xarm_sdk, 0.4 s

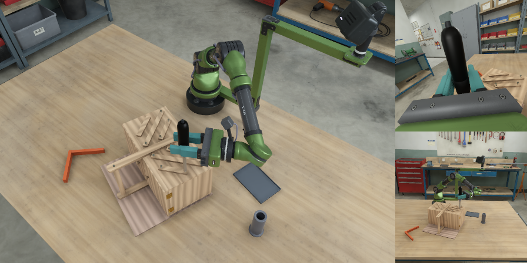R 431 234 1069, 50 -86 -1, -86 -50 0, 34. Camera 813 622 1745, -50 -41 -76, -63 77 0
arm.set_servo_cartesian([431.0, 233.9, 1069.0, -149.5, -89.6, -90.3])
arm.set_gripper_position(309)

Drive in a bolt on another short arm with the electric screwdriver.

arm.set_servo_cartesian([429.6, 234.0, 1065.0, -121.5, -89.7, -118.5])
arm.set_gripper_position(2)
